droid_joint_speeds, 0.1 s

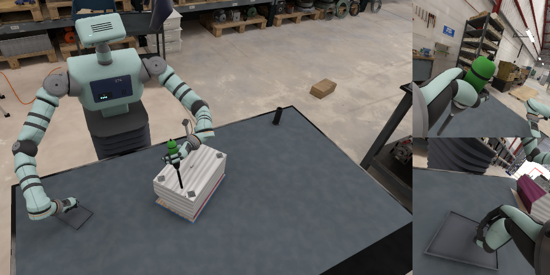R joints 48 46 -36 58 137 -121 -53, 470 -311 38, -20 -7 -98, -33 95 0, 0, tips 15 34 89, 17 45 90, 6 37 53. L joints 56 39 -21 78 124 -57 29, 613 86 345, -18 -92 -36, -93 28 -26, 0, tips 13 -34 103, 17 -39 104, 4 -37 101. Torso joints 248. Base. Camera 1314 -112 1151, -64 34 -69, 42 90 5

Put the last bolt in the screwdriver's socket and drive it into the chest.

[0.11, 0.08, 0.00, 0.13, 0.11, 0.05, 0.31, 1.00, 0.000, 0.000, 0.000, 0.000, 0.000, 0.000, 0.000, 0.000, 0.000, -0.23, -0.10, 0.03, 0.53, -0.16, 0.02, -0.40, 1.00, 0.000, 0.000, 0.000, 0.000, 0.000, 0.000, 0.000, 0.000, 0.000, 0.000, 0.000, 0.000, 0.00]
